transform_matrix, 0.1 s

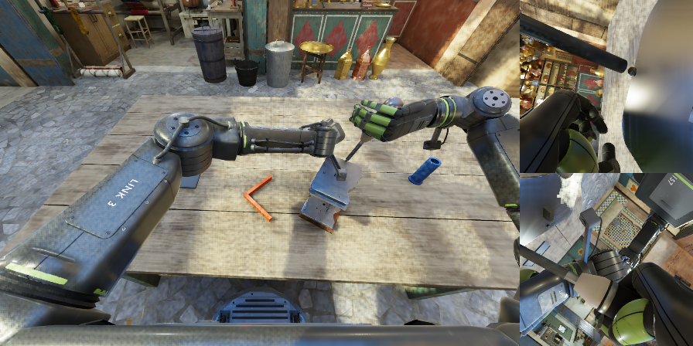R 490 -236 313, 65 75 -11, -76 64 -15, 0, tips 16 42 123, 21 49 125, 4 45 122, -12 47 122, -28 49 109. L 591 -216 144, 60 14 -79, -47 86 -21, 5, tips 18 -33 107, 18 -61 108, 7 -44 74, -10 -40 66, -21 -39 59. Base. Head 0 50. Camera 100 -4 569, 64 0 -77, 0 -100 0
right matrix: 0.042 -0.757 0.652 0.490 -0.177 0.637 0.750 -0.236 -0.983 -0.147 -0.107 0.313; gripper: 0.000; thumb: 0.016 0.042 0.123; index: 0.021 0.049 0.125; middle: 0.004 0.045 0.122; ring: -0.012 0.047 0.122; little: -0.028 0.049 0.109
left matrix: -0.650 -0.467 0.599 0.591 -0.493 0.859 0.136 -0.216 -0.578 -0.207 -0.789 0.144; gripper: 0.005; thumb: 0.018 -0.033 0.107; index: 0.018 -0.061 0.108; middle: 0.007 -0.044 0.074; ring: -0.010 -0.040 0.066; little: -0.021 -0.039 0.059
base: 0.000 0.000 0.000
head: 0.001 0.872

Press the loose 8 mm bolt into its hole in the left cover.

right matrix: 0.038 -0.757 0.652 0.490 -0.182 0.636 0.750 -0.236 -0.983 -0.147 -0.113 0.313; thumb: 0.024 0.066 0.112; index: 0.018 0.022 0.109; middle: 0.005 0.044 0.121; little: -0.028 0.047 0.108
left matrix: -0.650 -0.467 0.599 0.590 -0.493 0.860 0.136 -0.216 -0.578 -0.207 -0.789 0.144; middle: 0.007 -0.044 0.075; ring: -0.010 -0.040 0.065
